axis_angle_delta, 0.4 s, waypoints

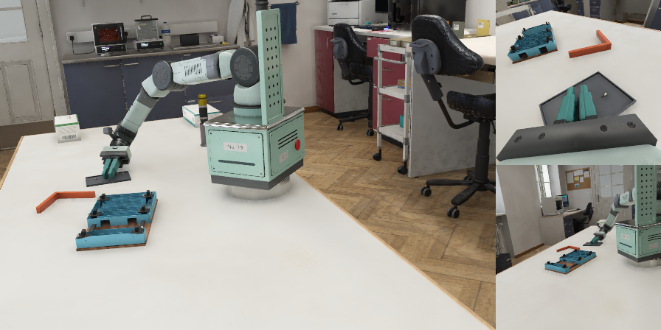R 532 92 782, -32 85 -42, 93 36 0, 11. Camera -783 1411 1347, 48 -83 -30, -87 -48 -6

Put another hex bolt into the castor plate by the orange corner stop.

position: 0.0 0.0 -0.2; rotation: -0.06 0.01 -1.00 0.6
